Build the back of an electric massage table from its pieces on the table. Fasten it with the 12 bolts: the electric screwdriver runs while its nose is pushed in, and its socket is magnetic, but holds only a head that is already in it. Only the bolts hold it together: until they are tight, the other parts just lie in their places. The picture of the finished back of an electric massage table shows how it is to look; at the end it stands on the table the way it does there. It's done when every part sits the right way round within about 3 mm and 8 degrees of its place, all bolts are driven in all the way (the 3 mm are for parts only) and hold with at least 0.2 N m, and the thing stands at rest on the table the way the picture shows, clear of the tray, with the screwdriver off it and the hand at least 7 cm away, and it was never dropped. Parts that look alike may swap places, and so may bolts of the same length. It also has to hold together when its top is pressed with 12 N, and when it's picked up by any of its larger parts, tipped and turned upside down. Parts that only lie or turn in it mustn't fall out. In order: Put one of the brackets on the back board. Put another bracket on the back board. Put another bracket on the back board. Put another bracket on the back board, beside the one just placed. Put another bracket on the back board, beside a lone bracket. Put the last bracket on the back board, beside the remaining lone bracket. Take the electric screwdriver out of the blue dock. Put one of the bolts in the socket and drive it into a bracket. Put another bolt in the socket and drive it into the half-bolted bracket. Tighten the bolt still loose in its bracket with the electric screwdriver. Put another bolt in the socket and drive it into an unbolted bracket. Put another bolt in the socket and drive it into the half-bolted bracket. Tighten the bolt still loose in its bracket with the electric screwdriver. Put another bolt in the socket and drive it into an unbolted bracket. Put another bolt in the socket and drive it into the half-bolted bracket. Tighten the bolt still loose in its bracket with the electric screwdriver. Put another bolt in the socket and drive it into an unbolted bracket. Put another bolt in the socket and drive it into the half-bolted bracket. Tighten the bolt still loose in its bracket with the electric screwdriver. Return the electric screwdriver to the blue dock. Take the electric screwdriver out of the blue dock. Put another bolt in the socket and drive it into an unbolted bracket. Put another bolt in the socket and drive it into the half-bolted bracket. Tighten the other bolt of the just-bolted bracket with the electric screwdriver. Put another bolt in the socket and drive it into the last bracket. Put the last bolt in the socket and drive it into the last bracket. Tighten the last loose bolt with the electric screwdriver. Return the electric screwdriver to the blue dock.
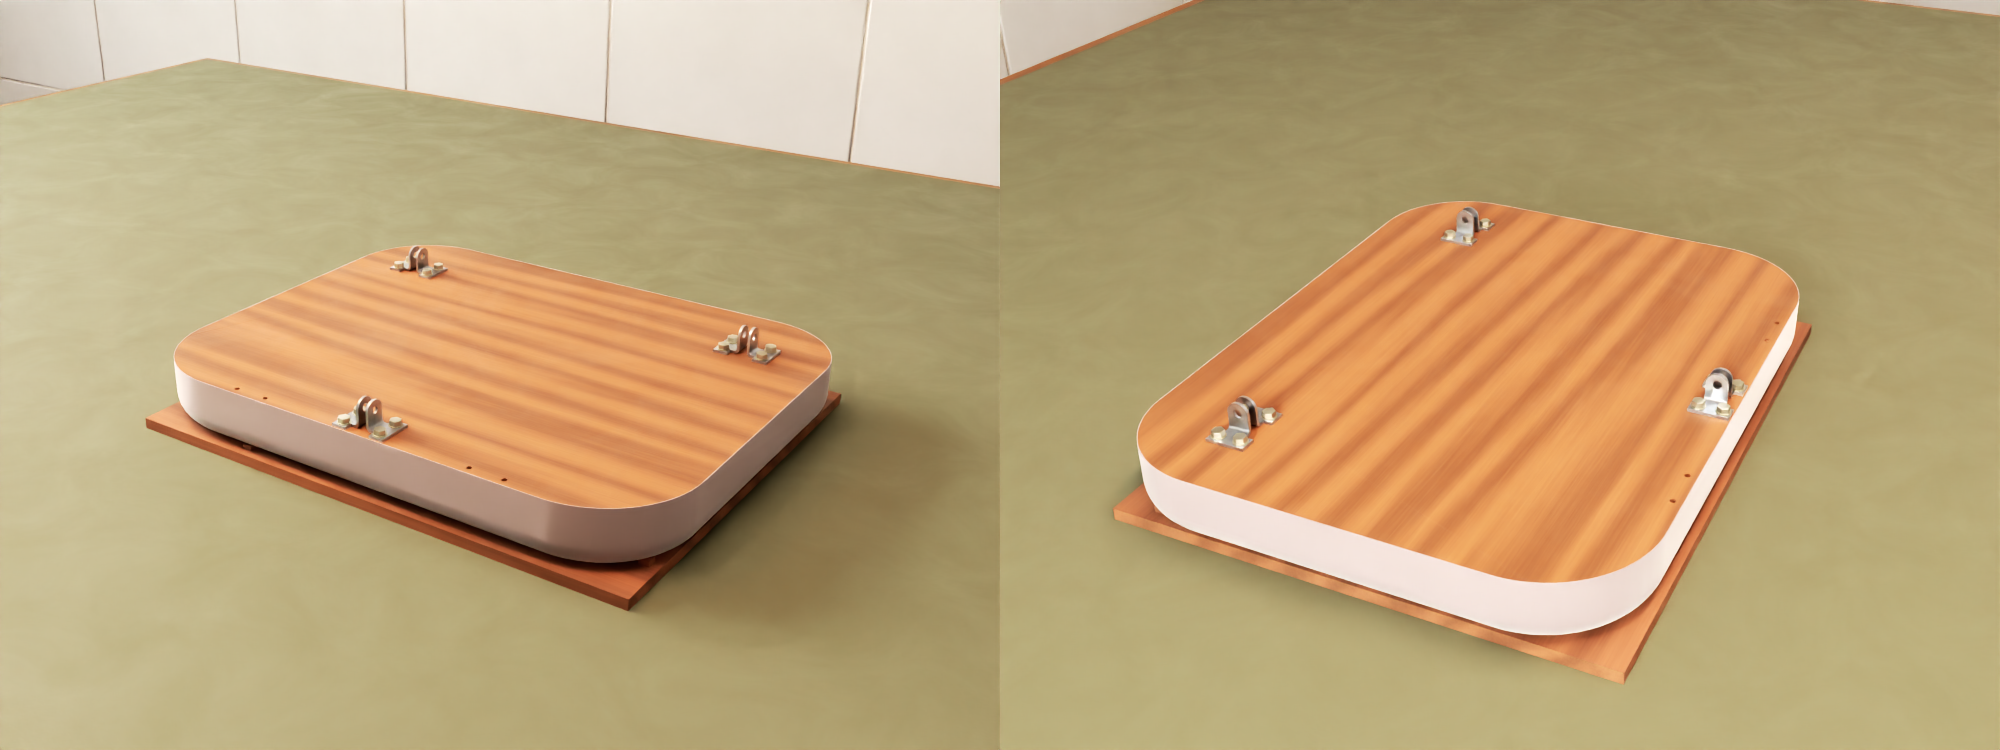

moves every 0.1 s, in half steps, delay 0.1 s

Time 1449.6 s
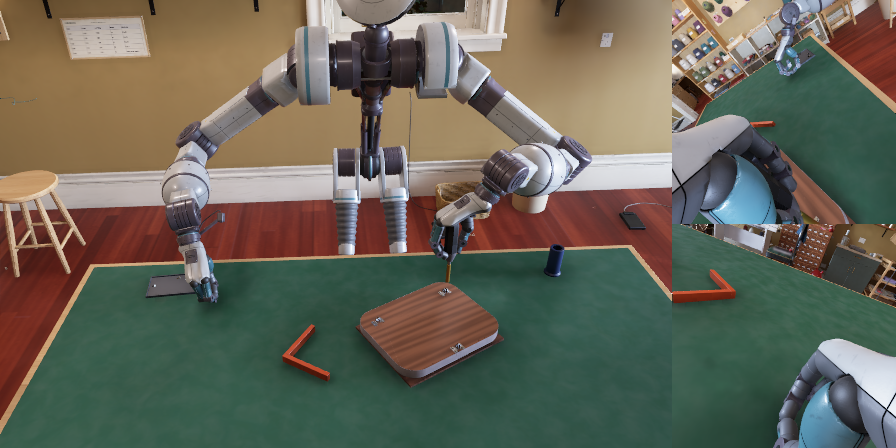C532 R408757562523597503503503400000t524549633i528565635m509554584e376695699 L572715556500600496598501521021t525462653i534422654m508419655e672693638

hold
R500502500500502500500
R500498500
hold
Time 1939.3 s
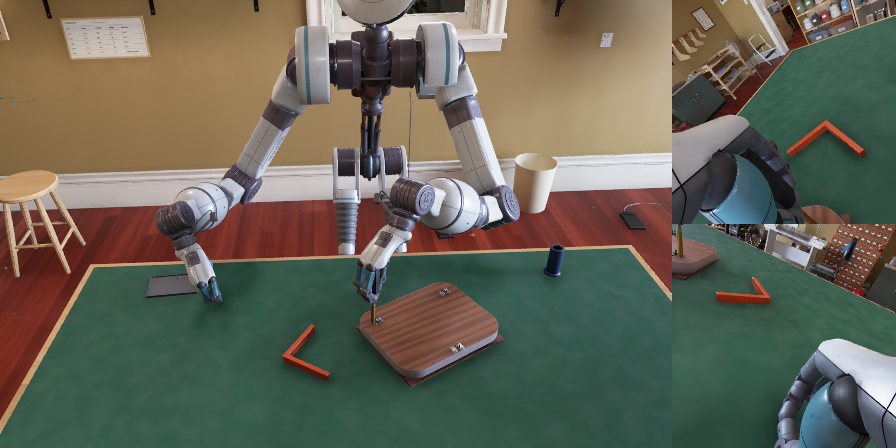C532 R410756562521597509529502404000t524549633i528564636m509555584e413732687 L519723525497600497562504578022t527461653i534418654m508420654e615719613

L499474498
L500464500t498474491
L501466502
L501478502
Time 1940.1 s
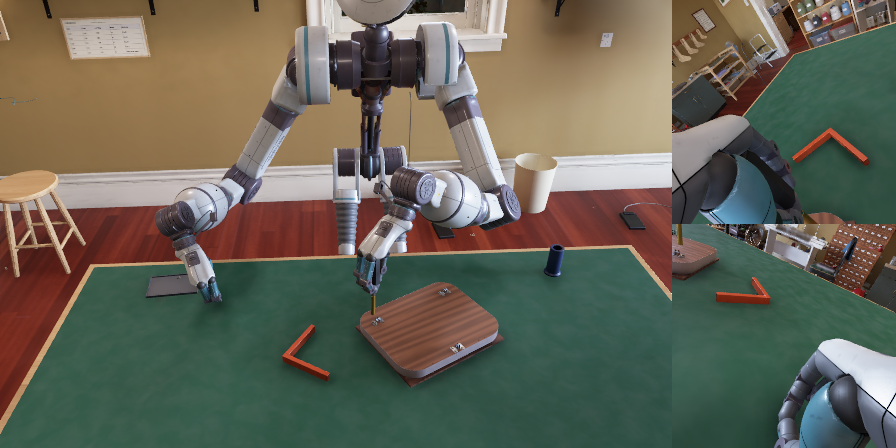C532 R410756562521597509529502404000t524549633i528564636m509555584e413732686 L519715525497600497562504578022t526462653i534418654m509420654e614717610

hold
hold
Re284314559 Le474520511
hold
hold
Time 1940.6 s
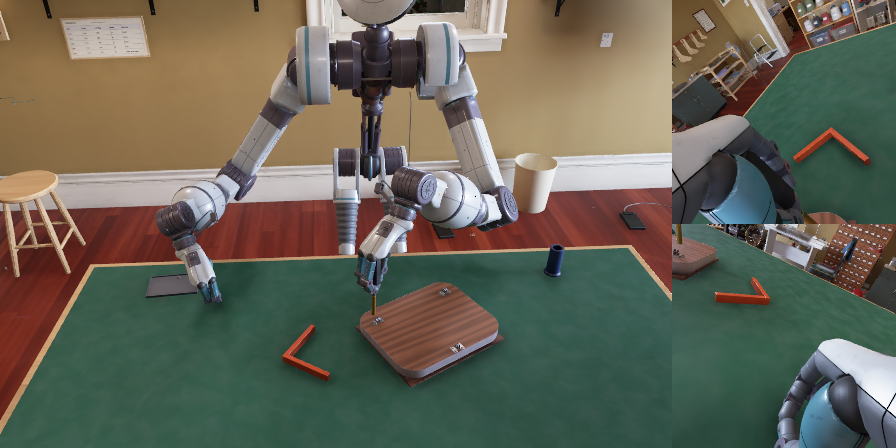C532 R409756561519598508529502404000t524549633i528564636m509555584e398721691 L520715525497600497562504578022t526462653i534418654m509420654e611719611

hold
hold
hold
hold
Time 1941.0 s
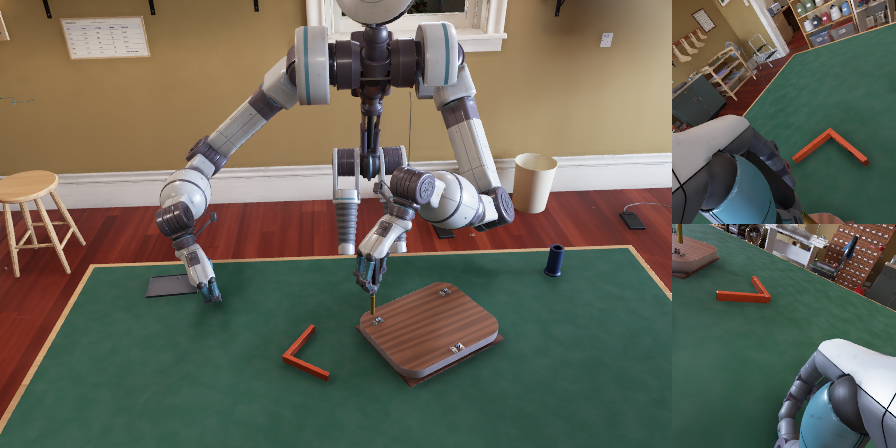C532 R410756562521597509529503404000t524549633i528564636m509555584e386708694 L519715525497600497562504578022t526462653i534418654m509420654e611719611

R500500500499500498500
hold
hold
hold
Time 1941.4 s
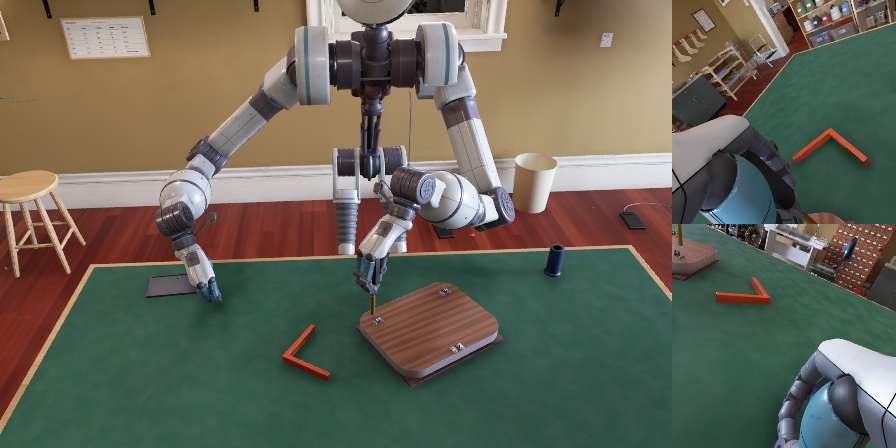C532 R410756562522597509529502404000t524549633i528564636m509555584e386709694 L519715525497600497562504578022t526462653i534418654m509420654e611719611

R501500502
hold
hold
hold
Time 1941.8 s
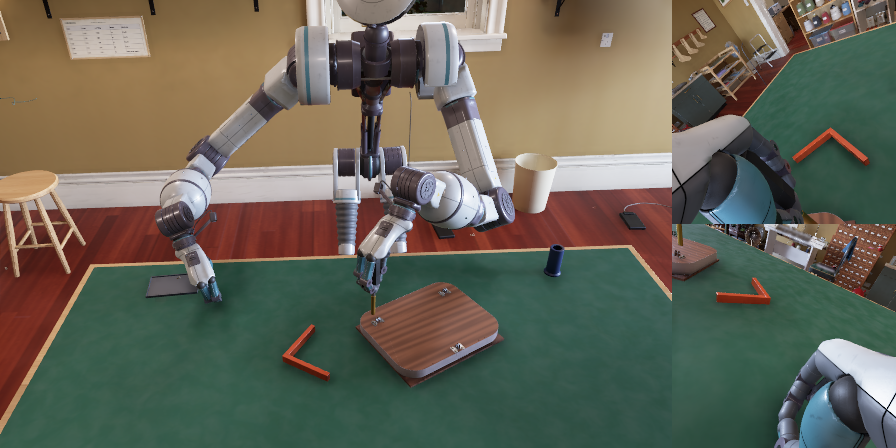C532 R410756562522597509529502404000t524549633i528564636m509555584e386709694 L519715525497600497562504578022t526462653i534418654m509420654e611719611

hold
hold
hold
hold
hold
hold
hold
hold
Rt502504498
hold
hold
hold
hold
hold
hold
hold
hold
hold
hold
hold
Rt501504498
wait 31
L502502499
L503506495
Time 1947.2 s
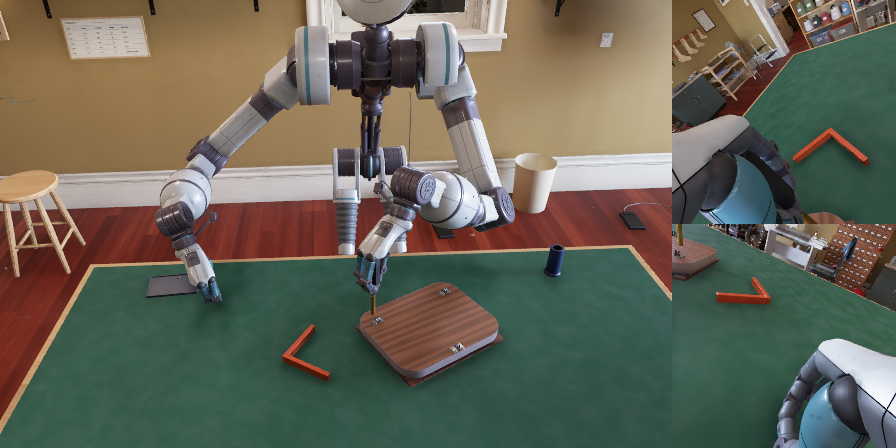C532 R410756562522597509529502404000t525549633i528564636m509555584e386709694 L519715525497600497562504578022t526462653i534418654m509420654e611719611

L506512492
L508516490
L507518494
L503514495
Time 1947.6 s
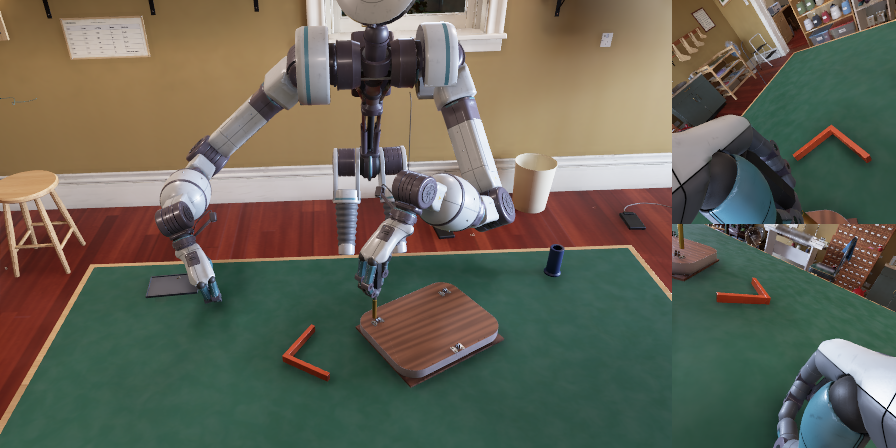C532 R410756562522597509529502404000t525549633i528564636m509555584e386709694 L521719523497600497562504578022t525462653i534418654m509420654e612720612

L501510498
L502506499
L501504502
L500502500
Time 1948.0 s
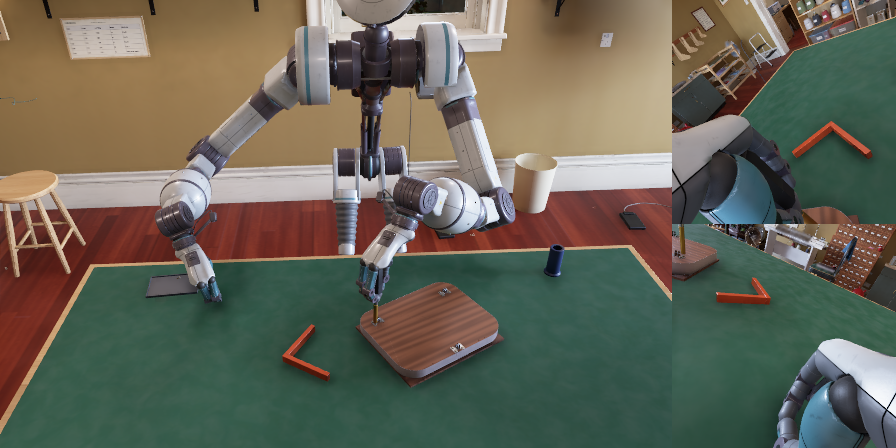C532 R410756562522597509529502404000t525549633i528564636m509555584e386709694 L521721523497600497562504578022t525462653i534418654m509420654e612720613

L500504500
L500504500
L501506502
L500508500
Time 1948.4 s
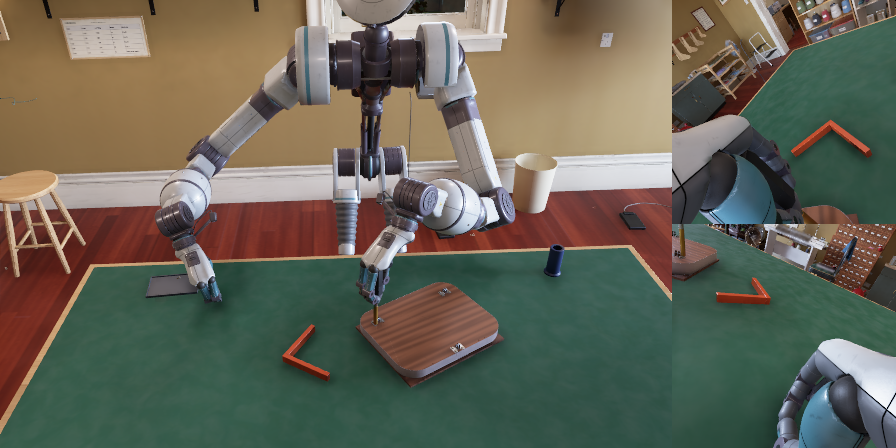C532 R410756562522597509529502404000t525549633i528564636m509555584e386709694 L521722523497600497562504578022t525462653i534418654m509420654e612720614

L500510500
L500510500
L500510500
hold
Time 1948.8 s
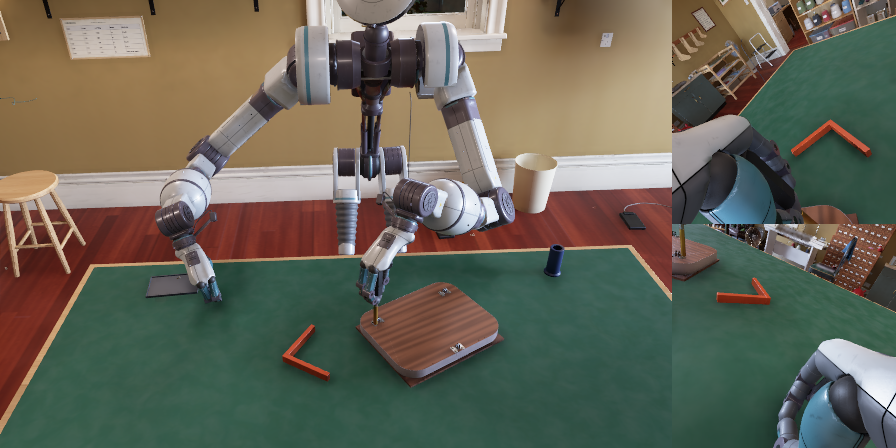C532 R410756562522597509529502404000t525549633i528564636m509555584e386709694 L521722523497600497562504578022t525462653i534418654m509420654e612721614

hold
hold
L500508500
hold
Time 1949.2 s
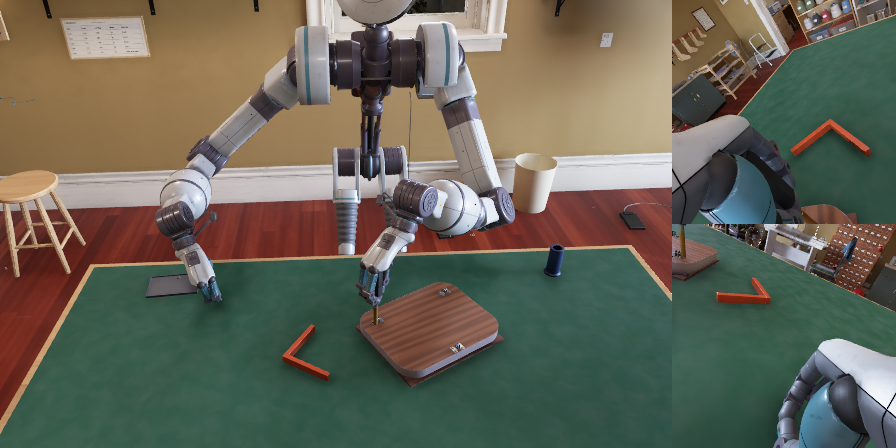C532 R410756562522597509529502404000t525549633i528564636m509555584e386709694 L521723523497600497562504578022t525462653i534418654m509420654e612721614

hold
hold
L500508500
hold
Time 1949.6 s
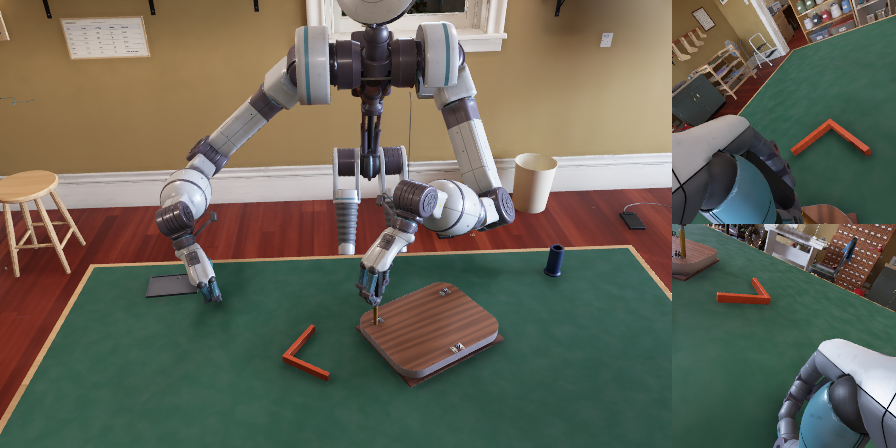C532 R410756562522597509529502404000t525549633i528564636m509555584e386709694 L521723523497600497562504578022t525462653i534418654m509420654e612721614

hold
L502508499
Ri500498499
Lt494475491
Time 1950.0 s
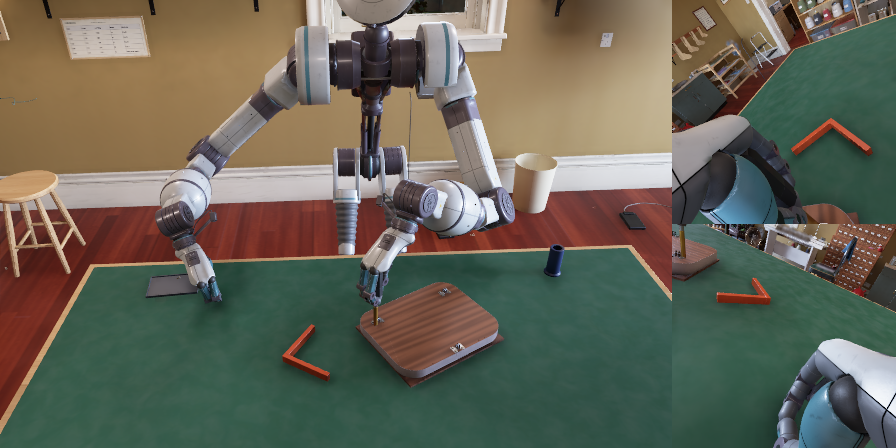C532 R410756562522597509529502404000t525549633i528564636m509555584e386709694 L521723523497600496562504579021t531461653i533417654m508422653e612721614

L499508502
hold
L500510500
hold
